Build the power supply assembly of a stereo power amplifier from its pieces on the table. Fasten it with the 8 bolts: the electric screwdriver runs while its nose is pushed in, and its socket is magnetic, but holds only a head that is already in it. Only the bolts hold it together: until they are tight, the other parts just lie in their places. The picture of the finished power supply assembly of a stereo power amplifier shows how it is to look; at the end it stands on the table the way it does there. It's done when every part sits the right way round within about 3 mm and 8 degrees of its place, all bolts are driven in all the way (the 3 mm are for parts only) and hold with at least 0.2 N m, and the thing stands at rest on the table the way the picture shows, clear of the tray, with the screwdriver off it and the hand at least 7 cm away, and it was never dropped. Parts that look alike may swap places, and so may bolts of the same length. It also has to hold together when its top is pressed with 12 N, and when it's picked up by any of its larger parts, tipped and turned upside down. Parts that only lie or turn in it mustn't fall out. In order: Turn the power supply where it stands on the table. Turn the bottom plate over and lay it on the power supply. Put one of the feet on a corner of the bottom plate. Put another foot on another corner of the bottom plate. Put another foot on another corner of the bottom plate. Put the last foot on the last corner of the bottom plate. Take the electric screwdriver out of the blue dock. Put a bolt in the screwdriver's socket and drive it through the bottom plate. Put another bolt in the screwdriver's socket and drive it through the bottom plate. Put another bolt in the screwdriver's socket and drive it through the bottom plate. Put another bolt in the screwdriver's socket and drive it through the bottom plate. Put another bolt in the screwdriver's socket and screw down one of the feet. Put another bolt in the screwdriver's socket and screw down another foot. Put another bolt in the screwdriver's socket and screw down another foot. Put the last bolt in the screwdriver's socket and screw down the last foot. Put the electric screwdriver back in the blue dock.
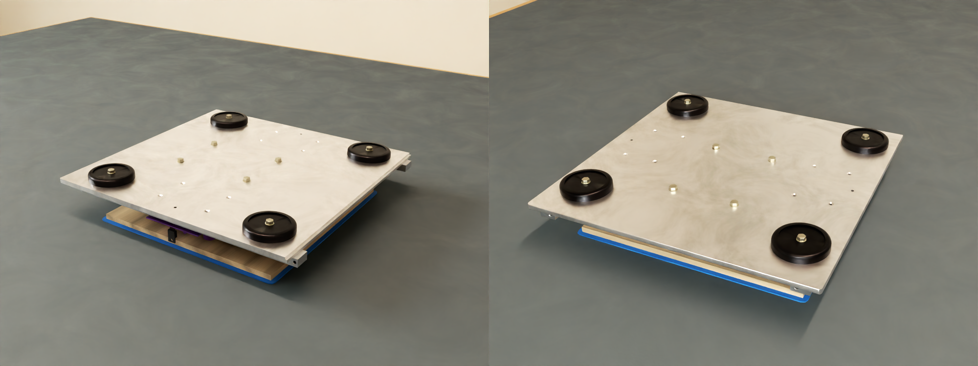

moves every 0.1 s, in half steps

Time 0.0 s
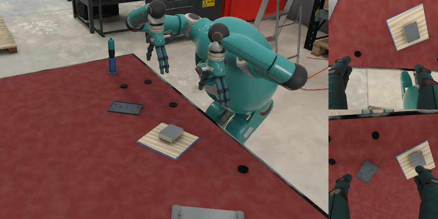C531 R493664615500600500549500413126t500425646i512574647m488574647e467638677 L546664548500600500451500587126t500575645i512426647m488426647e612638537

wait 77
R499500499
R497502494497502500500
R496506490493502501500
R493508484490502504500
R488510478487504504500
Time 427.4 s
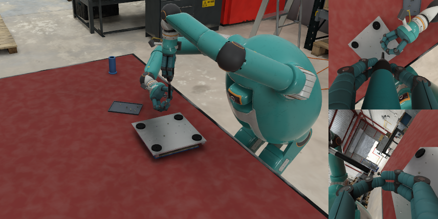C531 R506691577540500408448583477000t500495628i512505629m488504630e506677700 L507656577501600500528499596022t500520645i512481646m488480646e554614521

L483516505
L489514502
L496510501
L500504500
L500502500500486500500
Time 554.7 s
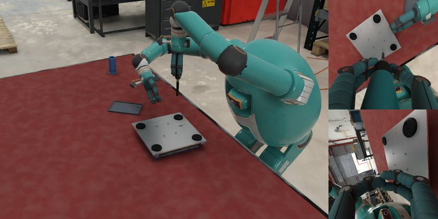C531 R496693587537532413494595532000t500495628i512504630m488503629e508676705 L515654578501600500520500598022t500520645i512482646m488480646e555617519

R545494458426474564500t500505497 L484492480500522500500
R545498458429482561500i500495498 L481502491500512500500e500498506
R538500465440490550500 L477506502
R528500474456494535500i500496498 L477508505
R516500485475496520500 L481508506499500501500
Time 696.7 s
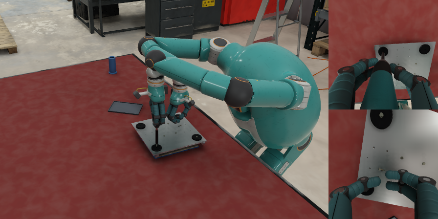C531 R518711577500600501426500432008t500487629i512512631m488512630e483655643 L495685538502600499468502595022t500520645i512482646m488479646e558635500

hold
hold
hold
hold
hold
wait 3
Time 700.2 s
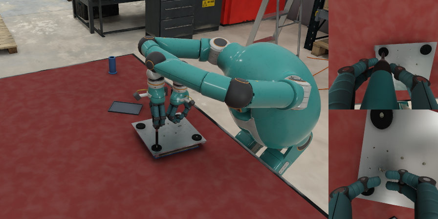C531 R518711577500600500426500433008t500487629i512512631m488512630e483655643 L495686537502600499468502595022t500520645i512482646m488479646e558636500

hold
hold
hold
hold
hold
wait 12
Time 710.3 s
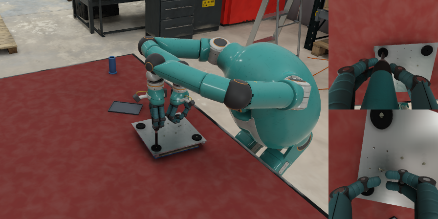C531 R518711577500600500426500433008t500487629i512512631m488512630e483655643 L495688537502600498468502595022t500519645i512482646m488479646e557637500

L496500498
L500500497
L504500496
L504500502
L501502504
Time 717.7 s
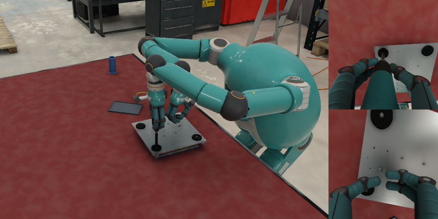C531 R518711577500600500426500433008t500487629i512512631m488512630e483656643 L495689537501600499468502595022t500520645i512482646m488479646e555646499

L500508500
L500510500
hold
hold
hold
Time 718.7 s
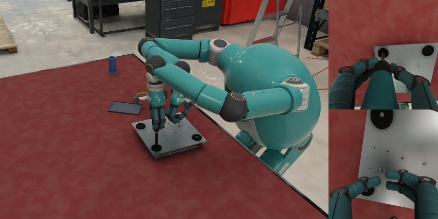C531 R518711577500600501426500433008t500487629i512512631m488512630e483656643 L495689537502600499468502595022t500520645i512482646m488479646e555648499

L500508500
hold
hold
hold
hold
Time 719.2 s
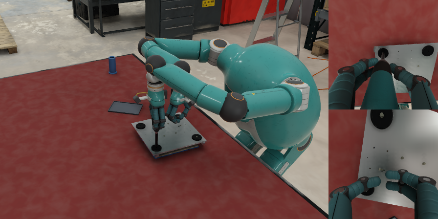C531 R518711577500600500426500433008t500487629i512512631m488512630e483656643 L495689537501600499468502595022t500520645i512482646m488479646e555648499

L500510500
hold
hold
hold
hold
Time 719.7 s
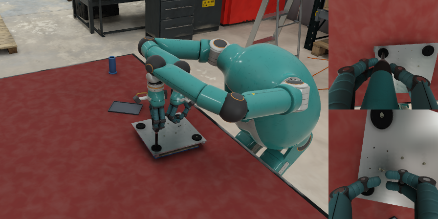C531 R518711577500600500426500433008t500487629i512512631m488512630e483656643 L495690537501600499468502595022t500520645i512482646m488479646e555648499

L500510500
hold
hold
hold
hold
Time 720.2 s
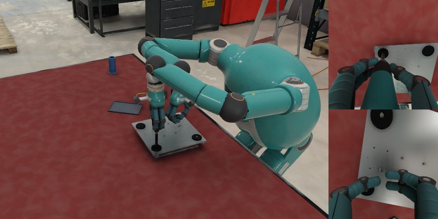C531 R518711577500600500426500433008t500487629i512512631m488512630e483656643 L495690537501600499468502595022t500520645i512482646m488479646e555648499

L500510500
Lt500468483
hold
hold
hold
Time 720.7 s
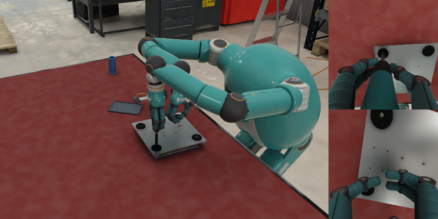C531 R518711577500600500426500433008t500487629i512512631m488512630e483656643 L495690537501600499468502595022t500520645i512482646m488479646e555648499

hold
L500510500
hold
hold
hold
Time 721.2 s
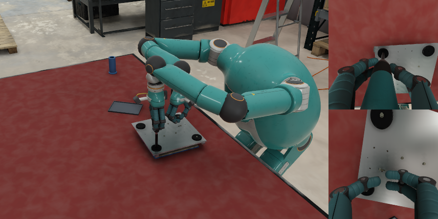C531 R518711577500600500426500433008t500487629i512512631m488512630e483656643 L495690537501600499468502595022t500520645i512482646m488479646e555648499

L500510500m500529486
hold
hold
hold
hold
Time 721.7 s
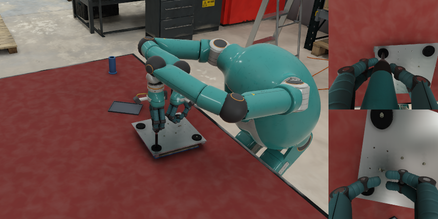C531 R518711577500600500426500433008t500487629i512512631m488512630e483656643 L495690537501600499468502595022t500520645i512482646m488479646e555648499

L499510499
hold
L500510500
L500510500
hold
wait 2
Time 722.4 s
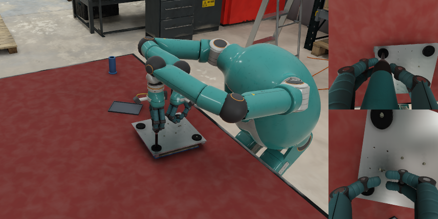C531 R518711577500600500426500433008t500487629i512512631m488512630e483656643 L495690537501600499468502595022t500520645i512482646m488479646e555648499

hold
hold
hold
hold
hold
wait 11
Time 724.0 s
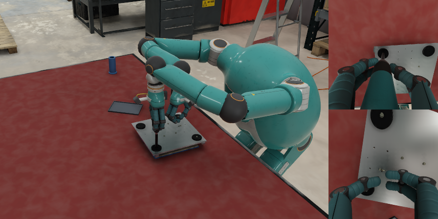C531 R518711577500600500426500433008t500487629i512512631m488512630e483656643 L495690537501600499468502595022t500520645i512482646m488479646e555648499

hold
hold
hold
hold
hold
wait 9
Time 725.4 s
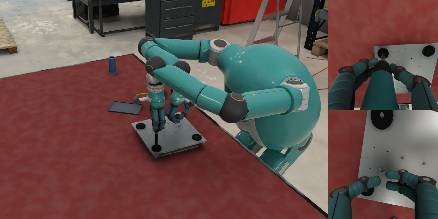C531 R518711577500600500426500433008t500487629i512512631m488512630e483656643 L495690537501600499468502595022t500520645i512482646m488479646e555648499

hold
hold
hold
hold
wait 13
R499512499
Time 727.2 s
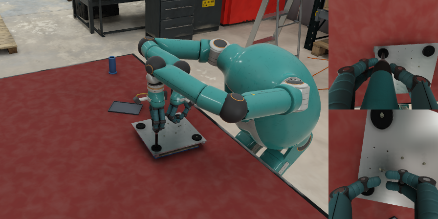C531 R518711577500600500426500433008t500487629i512512631m488512630e483656643 L495690537501600499468502595022t500520645i512482646m488479646e555648499

R497526500
R497532500
R500528500
R500520500
R499512499
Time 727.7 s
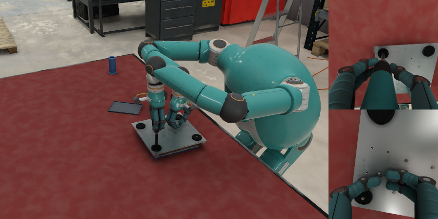C531 R518718577500600501426500433008t500487629i512512631m488512630e483660643 L495690537501600499468502595022t500520645i512482646m488479646e555648499

R499506499
hold
hold
hold
hold
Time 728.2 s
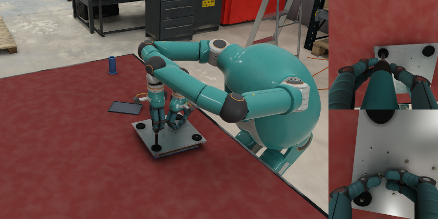C531 R518718577500600500426500433008t500487629i512512631m488512630e483661643 L495690537501600499468502595022t500520645i512482646m488479646e555648499

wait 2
Rt500503500i500498500m500498500
R500502500t500505500i500495500m500495500
Rt500505500
Rt500504500i500495500m500495500
Rt500504500i500496500m500496500
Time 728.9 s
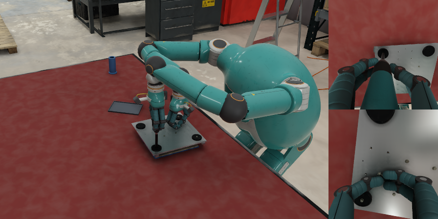C531 R518718577500600500426500433000t500492629i512507630m488506630e483661643 L495690537501600499468502595022t500520645i512482646m488479646e555648499

Rt500499500i500499500m500499500
Rt500502499i500498499m500498499
Rt500504497i500497498m500497498
Ri500496498m500496498
Re500524500
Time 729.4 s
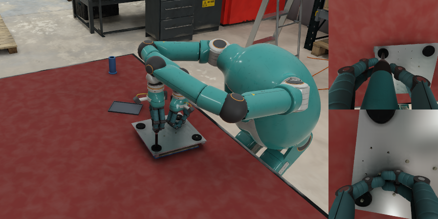C531 R518718577500600500426500433000t500495628i512504629m488504629e483661643 L495690537501600499468502595022t500520645i512482646m488479646e555648499

Rt500501500i500499500m500499500
R497498500
R497494500i500499500
R500486500
R500480500
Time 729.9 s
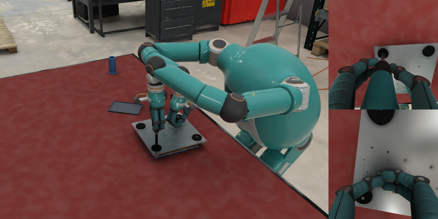C531 R518716577500600500426500433000t500494629i512504630m488504630e483663643 L495690537501600499468502595022t500520645i512482646m488479646e555648499

R499486501t500502499i500498499
R497496500
R499500499m500498499
hold
hold
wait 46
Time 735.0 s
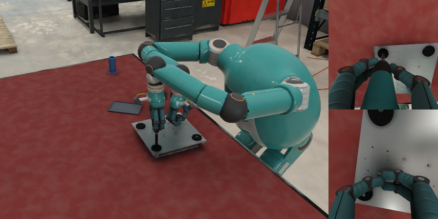C531 R518715577500600500426500433000t500494629i512504630m488503630e483662643 L495690537501600499468502595022t500520645i512482646m488479646e555648499

R497494500496502498500 L500502500
R497484500493508496500 L500492500e503488500
R493470501481520488500 L503472506500502500500e504468504
R489458502467532479500e501498589 L507450513500508500500e505452512
R487454507457542469500 L509430527500514500500e503440521
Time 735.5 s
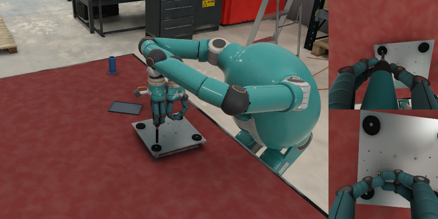C531 R516709577508599485417498444000t500494629i512504630m488503630e483660654 L495684538501600499471502596022t500520645i512482646m488479646e556642500

R486452508451548459500 L513426537500518500500e503434530
R481452504448548453500 L510420546500522500500e503432535
R483464505451546447500 L512430551499526499500e503440541
R481468504454542442500 L514430556500530500500
R483476505456538435500 L516438559500530500500e499462542
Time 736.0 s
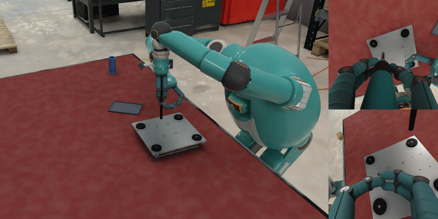C531 R512697577530571436405524481000t500495628i512504630m488503630e494662689 L499665551501600498493502600022t500520645i512482646m488479646e556626509

R483480502457532431500t500502499i500498499 L518444563500532500500
R483486502459526429500t500503498m500498499 L520454566500536500500
R482494501461520429500i500497499m500497499 L522468567500534500500
R484500501464516429500t500504498 L520482566500528500500
R487502501471510445500i500497498m500496498 L516496556500520500500
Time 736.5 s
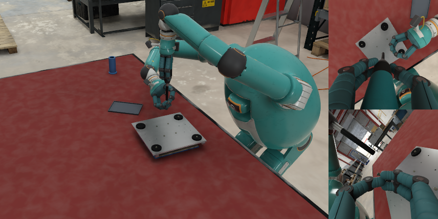C531 R507692577540512409439577483000t500495628i512503630m488503630e504679701 L505654571500600498526502597022t500520645i512482646m488479646e555619521

R493502501479504462500i500497498 L513506546
R499500499488500478500 L507508531501502499500
L505506520
Rt500504497i500496498 L504502510
R500500500500500500500t500505497m500496498 L503500503
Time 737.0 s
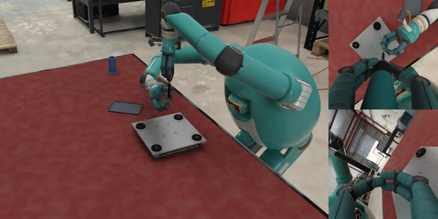C531 R506691577540500409449583477000t500495628i512503630m488503630e507690701 L507656577501600498528502596022t500520645i512482646m488479646e553620525

hold
hold
Rt500504497i500497498m500497498
R503500500t500504498
hold
hold
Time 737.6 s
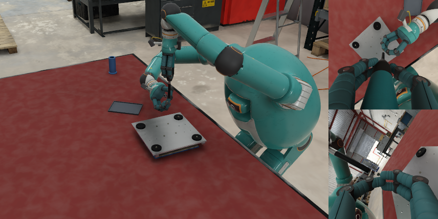C531 R507691577540500408449583477000t500496629i512503630m488503630e507690701 L507656577501600498528502596022t500520645i512482646m488479646e553620524

hold
Rt500503498
Rm500497499
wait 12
Lm500529487
hold
hold
hold
hold
L497502500
L491510503
L489516502
L491514503
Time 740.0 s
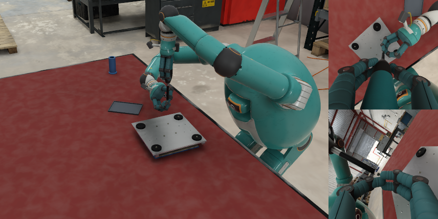C531 R507691577540500408449583477000t500496629i512503630m488503630e507690701 L505659577501600498528502596022t500520645i512482646m488479646e552621525

L496510501
hold
L501502501499488501500
L500500500500462500500
L499498499500434500500e508486500
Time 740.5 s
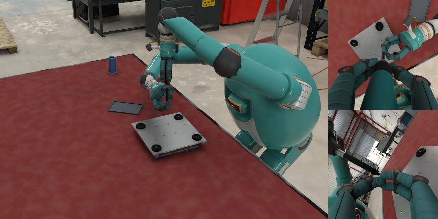C531 R507691577540500408449583477000t500496629i512503630m488503630e507690701 L504660578501600498508502600022t500520645i512482646m488479646e552621525

L500498497500410500500
L500498497500396500500
R500500500 L499500496500392500500
L499498496500392500500e514478500
L502498496500390500500
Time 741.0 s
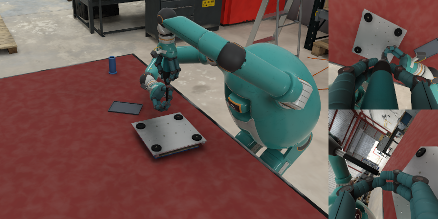C531 R506691577540500408449583477000t500496629i512503630m488503630e507690701 L504660577502600500421502561022t500520645i512482646m488479646e555616525

L504498499499390501500
L503500497500390500500
L501500499500392500500
L501500499500392500500
L503500500500392500500e511488500
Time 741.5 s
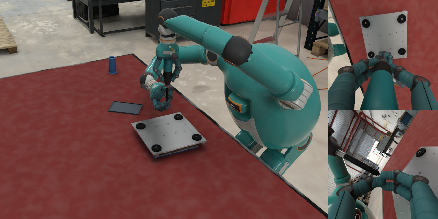C531 R507691577540500409449583477000t500496629i512503630m488503630e507690701 L505661576501600502407502463022t500520645i512482646m488479646e559611525

L504500502500394500500e504500493
L503500500500406500500
L503500500500426500500e504496496
L501498501500452500500e499504496
Ri500497498 L501498501500478500500
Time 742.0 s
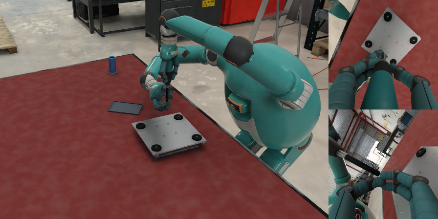C531 R507691577540500409449583477000t500496629i512503630m488503630e507690701 L505661576500600502452502412022t500520645i512482646m488479646e559611524

L501496501e496508496
L501494501
L500494500
hold
hold
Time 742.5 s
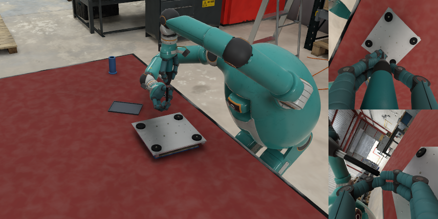C531 R507691577540500409449583477000t500496629i512503630m488503630e507690701 L505660576500600502452502412022t500520645i512482646m488479646e559612524

hold
hold
hold
hold
hold
hold
hold
hold
hold
hold
hold
hold
Li500522490
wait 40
Rt500503498i500498499m500498498
Rt500499499i500502499m500502499
Rt500494500i500507500m500507500
Rt500492501i500509501m500509501
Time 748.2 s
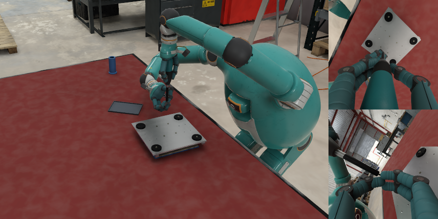C531 R507691577540500408449583477000t500494628i512504630m488505630e507690701 L505660576500600502452502412022t500520645i512482646m488479646e559612524

Rt500492501i500508501
R500500500
Ri500502500
hold
Rt500501500 L500496500
L500490500
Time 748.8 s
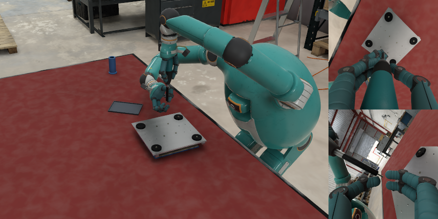C531 R506691577540500408449583477009t500486629i512512631m488512631e507690701 L505660576500600502452502412022t500520645i512482646m488479646e559612524

R500500503 L499482499500506500500
R498502507 L492476497500520500500
R494504517506500500500 L482478498500540500500
R488506528517500501500 L472492496500564500500
R486506538531502504500 L468504497499584501500
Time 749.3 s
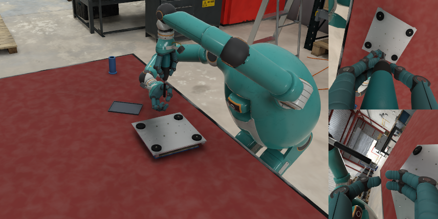C531 R505692580540503409449584480008t500487629i512512631m488512631e508686704 L503656576501600502434502425022t500520645i512482646m488479646e556613527

R487502542546502506500 L460512499499596501500
R489498543559504508500 L456520497500600500500
R487496545565506508500 L458528496500600500500
R486496546566510509500t500501500i500499500m500499499 L459532497499598501500
R486494549566512509500t500504498i500497498m500496498 L460538499499600501500
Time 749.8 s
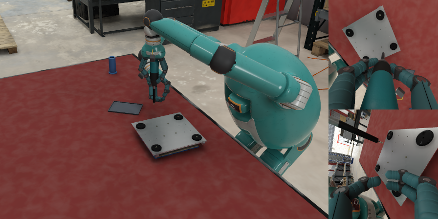C531 R501693593534554423443577530007t500487629i512512631m488512631e509651707 L490662575502600500401502516022t500520645i512482646m488479646e549623534

R484494553565514511500t500508496i500494497m500493497 L459544497500600500500
R480496557565516514500t500513492i500489494m500489494 L459550497500600500500
R479498563565518516500 L460554499500596500500
R478500570562518516500t500495504i500503503m500504503 L466554499500584500500
R477500578559518516500t500491505i500506504m500507504 L476550498500564500500
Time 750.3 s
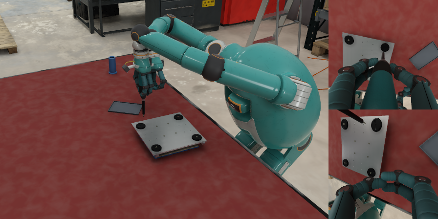C531 R496693611515593465444537574000t500496625i512505627m488504627e506649703 L480677574502600499451502587022t500520645i512482646m488479646e543634542

R476500583550516516500 L487544498500538500500
R479502583541514514500t500495502i500504501m500504501 L494534500500518500500
R480504584531510510500 L499520501
R480502576520506506500t500498500i500502500 L500508503
R484502553511502503500t500499500m500501500 L499502501
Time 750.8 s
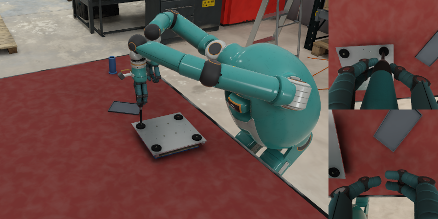C531 R489694634501600498452503588006t500488629i512511630m488511630e512642706 L478685574502600499468502595022t500520645i512482646m488479646e542639542

R492500529
R497500511501500501500
R500500503
hold
hold
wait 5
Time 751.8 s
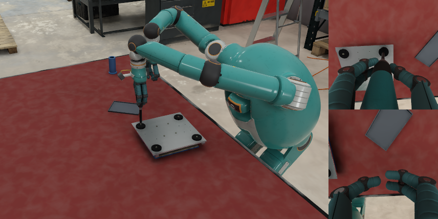C531 R488694638500600500452500588008t500487629i512512630m488512630e515639708 L477685574502600499468502595022t500520645i512482646m488479646e542639542

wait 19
L499502501
L499504501
hold
L500502500
hold
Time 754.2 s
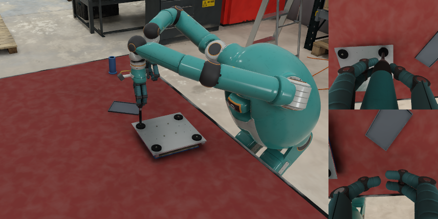C531 R488694638500600500452500588008t500487629i512512630m488512630e515639708 L477686575502600499468502595022t500520645i512482646m488479646e542640542

L503502500
hold
L500500500
hold
hold
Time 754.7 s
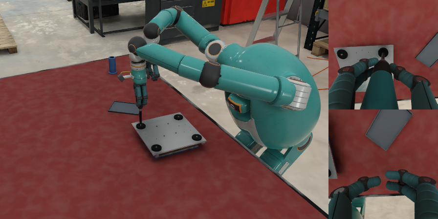C531 R488694638500600500452500588008t500487629i512512630m488512630e515639708 L477687575502600499468502595022t500520645i512482646m488479646e542640542

hold
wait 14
L499498501
hold
L499498501
L497498500
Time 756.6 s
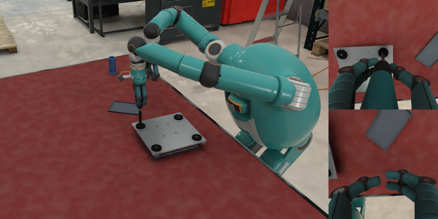C531 R488694638500600500452500588008t500487629i512512630m488512630e515639708 L477687575502600499467502595022t500520645i512482646m488479646e542640543

L497500500
L500502500
L500504500
L500502500
L500502500
hold
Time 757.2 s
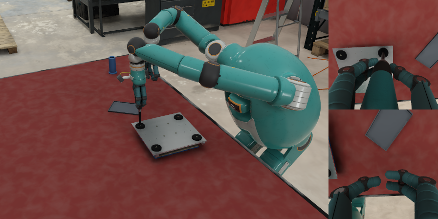C531 R488694638500600500452500588008t500487629i512512630m488512630e515639708 L477688575502600499468502595022t500520645i512482646m488479646e542641543

hold
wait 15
L501500499
L503500500
L501500501
L497500503
